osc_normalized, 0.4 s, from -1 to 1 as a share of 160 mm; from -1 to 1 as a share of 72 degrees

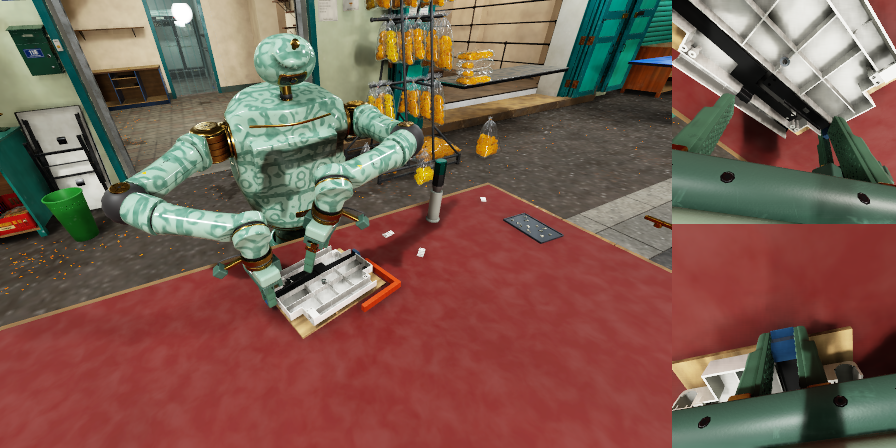R 512 -212 30, -1 3 -100, -97 -24 0, 20. L 508 -74 117, -18 -19 -97, 71 -70 1, 90. Base. Camera 1075 -250 598, -77 32 -55, 41 91 -5

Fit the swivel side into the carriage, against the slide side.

[0.000, -0.001, -0.019, 0.000, 0.000, 0.000, 1.00, 0.000, 0.000, 0.000, 0.000, 0.000, 0.000, -0.64, 0.000, 0.000, 0.000]
